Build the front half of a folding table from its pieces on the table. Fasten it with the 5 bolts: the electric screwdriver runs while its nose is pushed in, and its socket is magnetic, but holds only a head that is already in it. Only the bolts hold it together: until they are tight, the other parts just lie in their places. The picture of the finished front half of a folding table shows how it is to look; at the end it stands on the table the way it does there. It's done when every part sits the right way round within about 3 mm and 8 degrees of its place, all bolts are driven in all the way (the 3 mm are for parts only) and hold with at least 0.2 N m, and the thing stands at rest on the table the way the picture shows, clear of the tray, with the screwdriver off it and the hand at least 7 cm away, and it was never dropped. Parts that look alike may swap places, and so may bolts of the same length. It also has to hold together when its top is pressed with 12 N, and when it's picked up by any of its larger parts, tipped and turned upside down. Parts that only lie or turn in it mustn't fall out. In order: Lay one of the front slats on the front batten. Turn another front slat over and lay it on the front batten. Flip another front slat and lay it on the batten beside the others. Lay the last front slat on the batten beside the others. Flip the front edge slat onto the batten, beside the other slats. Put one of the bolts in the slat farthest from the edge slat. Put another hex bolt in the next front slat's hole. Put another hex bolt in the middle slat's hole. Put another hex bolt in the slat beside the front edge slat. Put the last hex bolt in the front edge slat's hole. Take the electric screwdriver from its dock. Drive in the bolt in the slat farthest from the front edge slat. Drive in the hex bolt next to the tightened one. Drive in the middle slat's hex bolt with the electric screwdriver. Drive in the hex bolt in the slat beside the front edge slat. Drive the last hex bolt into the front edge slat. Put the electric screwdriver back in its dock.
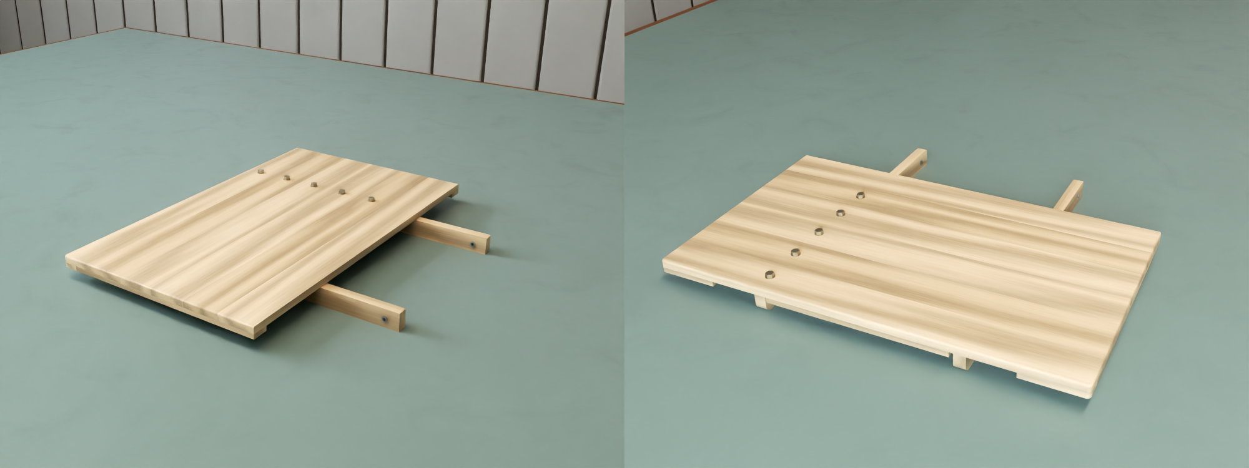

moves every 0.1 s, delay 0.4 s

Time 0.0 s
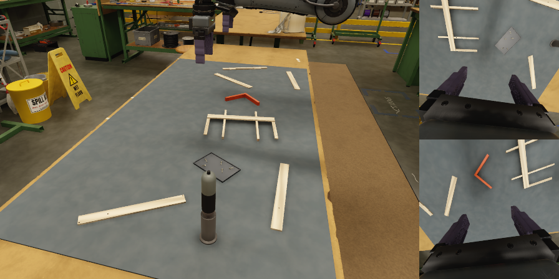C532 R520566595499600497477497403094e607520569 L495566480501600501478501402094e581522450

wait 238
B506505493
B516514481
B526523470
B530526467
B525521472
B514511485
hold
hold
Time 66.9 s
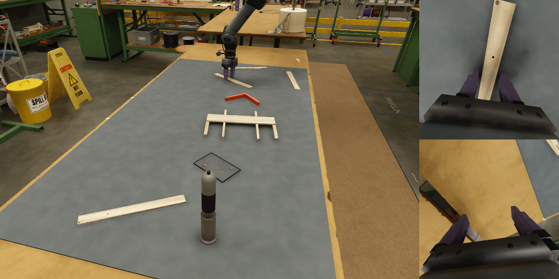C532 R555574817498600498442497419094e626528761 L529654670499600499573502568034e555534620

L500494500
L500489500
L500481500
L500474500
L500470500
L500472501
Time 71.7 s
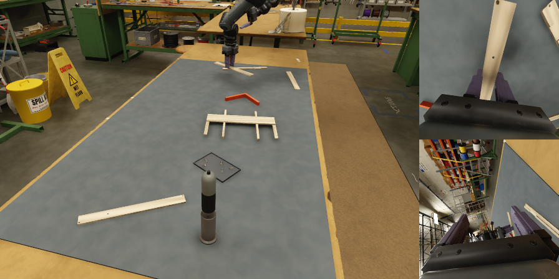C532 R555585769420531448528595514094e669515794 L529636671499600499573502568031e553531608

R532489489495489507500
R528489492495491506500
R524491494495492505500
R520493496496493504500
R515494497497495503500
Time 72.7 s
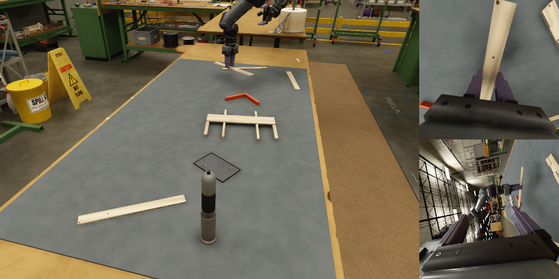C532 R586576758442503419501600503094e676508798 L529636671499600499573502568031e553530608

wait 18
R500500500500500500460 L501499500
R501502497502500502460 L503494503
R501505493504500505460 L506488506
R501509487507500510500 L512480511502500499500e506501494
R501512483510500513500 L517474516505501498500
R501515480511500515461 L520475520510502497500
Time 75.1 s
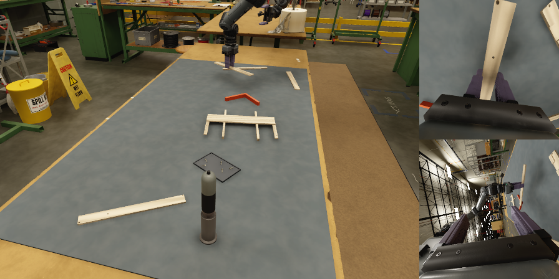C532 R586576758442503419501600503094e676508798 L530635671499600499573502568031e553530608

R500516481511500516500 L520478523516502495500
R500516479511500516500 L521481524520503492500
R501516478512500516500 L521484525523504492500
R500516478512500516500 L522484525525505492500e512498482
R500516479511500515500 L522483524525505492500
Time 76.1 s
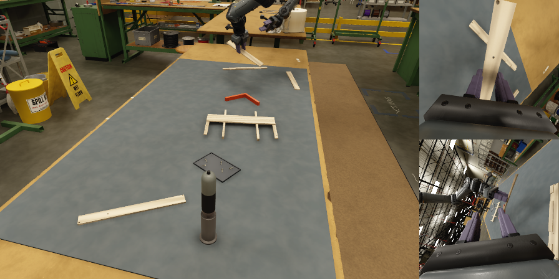C532 R587591737441503419451578538041e669518791 L550614693519584551575454547031e561528593

R492500488 L522483519524508492500
R493500487 L523482518523509492500
R492500488 L522480519524509493500
R492500489 L520480518523508493500
R492500491 L518482517521508493500
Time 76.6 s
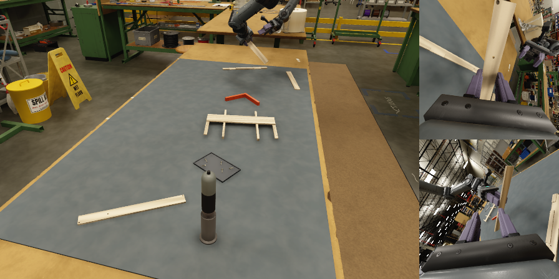C532 R584594729441503420444570544041e666521788 L562605705538548579571430508031e563531597

R494500493 L513487513516506495500
R496500496 L507491508510503497500
R498500497 L504496502504502498500
hold
hold
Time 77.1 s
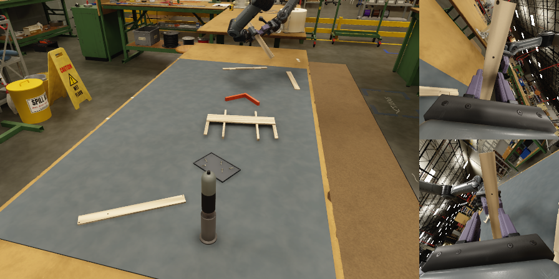C532 R580594723441503420444570544041e663523786 L573596715555507583560427467031e559535612

hold
hold
hold
hold
hold
hold
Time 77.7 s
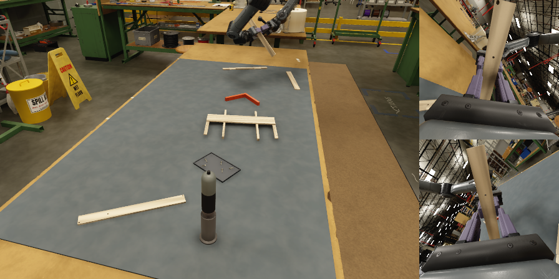C532 R579594722441503420444570544041e663523786 L574594716557501582557428461031e558535614

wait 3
R498500498
R497500496
R497500495
R497500495
R497500495
R496500495
R497500495
R497500496
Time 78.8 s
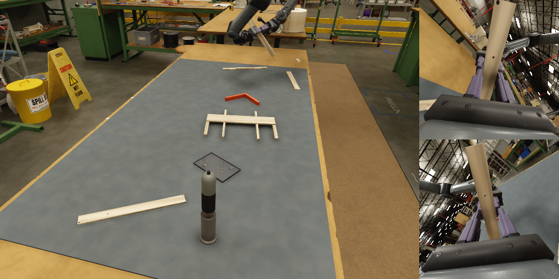C532 R578594720441503420444570544041e662524785 L574594716557501582557428461030e558535614

R497500496
R496500495
R501500501 L501500501
hold
R501500501
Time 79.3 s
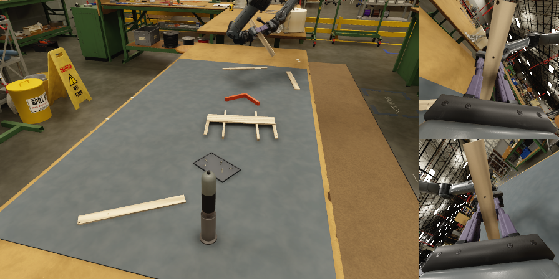C532 R576594718441503420444570544041e661524784 L574594716557501582557428461030e558535614

hold
hold
hold
R500500500500500500487
hold
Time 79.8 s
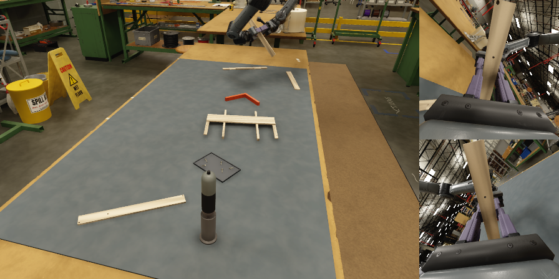C532 R576594718441503420444570544041e661524784 L574594716557501582557428461031e558535614

hold
hold
hold
hold
hold
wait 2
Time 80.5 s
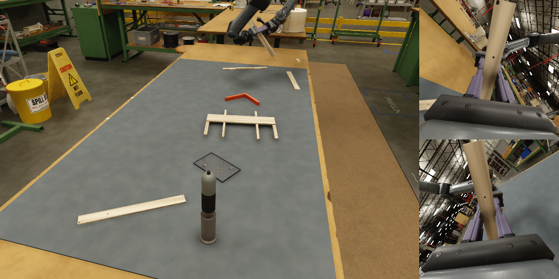C532 R576594718441503420444570544030e661524784 L574594716557501582557428461030e558535614

hold
hold
hold
L500500500500500500516
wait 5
L499500499
L498500497
R500500501 L494499493500500500506
R502500503 L490499488
R504500505 L487500484
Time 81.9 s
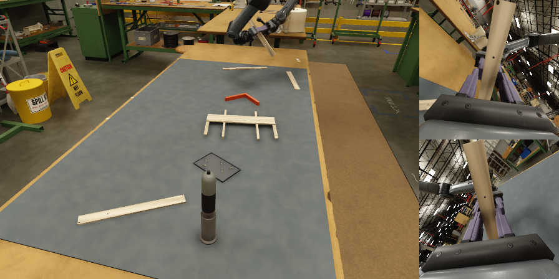C532 R576594718441503420444570544030e661524784 L574594716557501582557428461046e558535614

R506500507 L486500481
R506501507 L489499484
L495500492
R500500501 L499500498
hold
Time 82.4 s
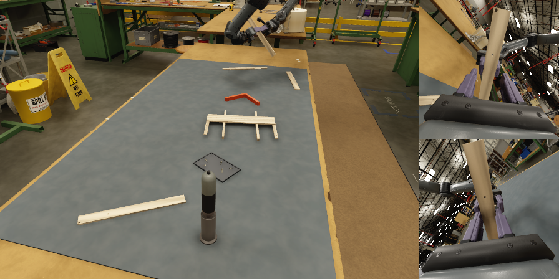C532 R577594720441503420444570544030e662524785 L569594710557501582557428461052e555532610

L500500500
hold
hold
hold
hold
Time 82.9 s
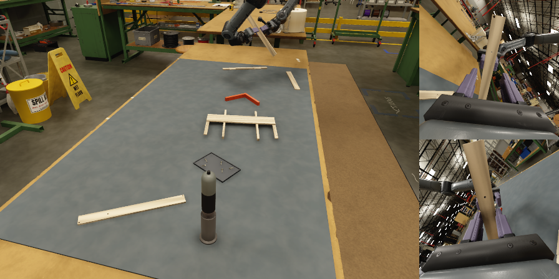C532 R578594721441503420444570544030e662523785 L567594707557501582557428461052e554532609

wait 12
R500501501501500499500
R501505502502500496500
R501509504504501491500
R501516507507501485500
R501521509510502480500
R501523510512503477500
R503524510512504476500
R502524511512505477500
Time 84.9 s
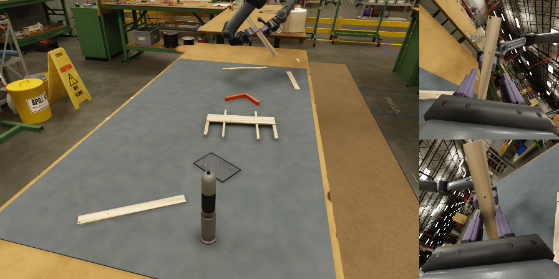C532 R579597723441513420452574548030e662521788 L567594706557501582557428461052e554532609

R502524512513506477500
R502523513514507478500
R503523513514508478500
R503524512514509479500
R504523512514510479500
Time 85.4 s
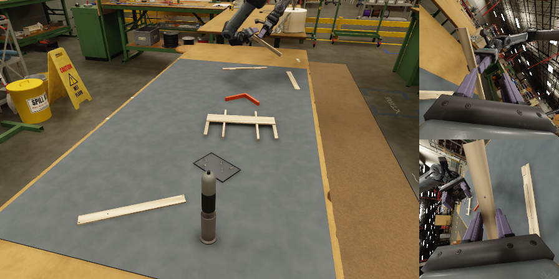C532 R579610728450554432490574567030e660515794 L567594707557501582557428461052e554532609

R504523512515510480500
R504522513516511481500
R504521514516512482500
R503519515517512483500
R503518515517512484500
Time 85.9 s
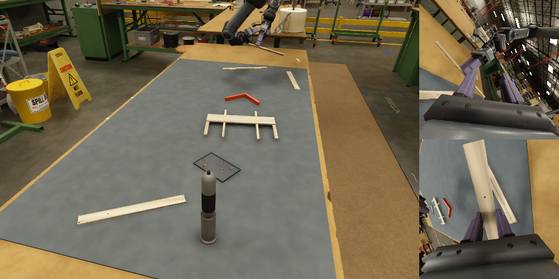C532 R581622735470586459529550582030e651516792 L567594707557501582557428461052e554532609

R502517512515511487500
R502513508512508491500
R502507505508504494500
R501503503
R500501501501501499500
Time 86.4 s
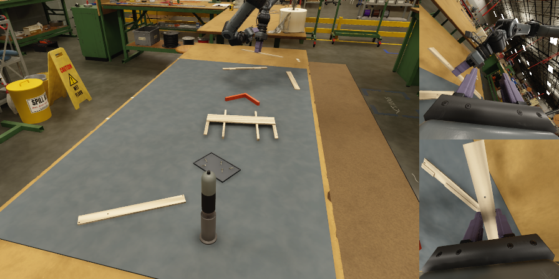C532 R582633742495600492558509581030e637521782 L567594707557501582557428461052e554532609

hold
hold
hold
B499502501
B497508504
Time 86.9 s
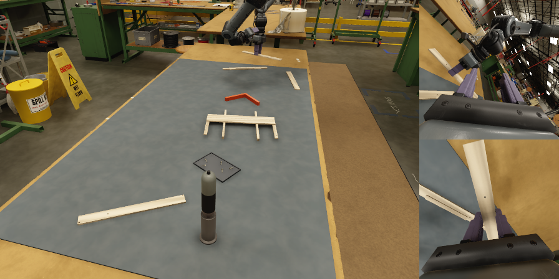C532 R583636744502600502563497577030e633522778 L567594707557501582557428461052e554532609

B494518509
B490528514
B487536518
B484544522
B482550525
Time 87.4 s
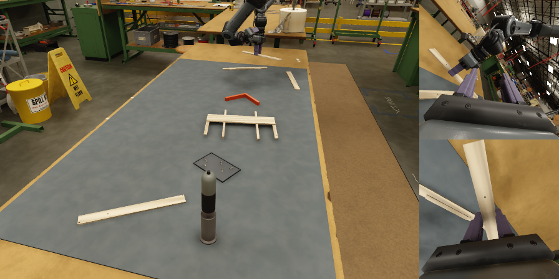C532 R582636742502600503563497578030e631522774 L566594704557501582557428461052e554532604

B480555527
B478559529
B477561531
B477561531
B477560530
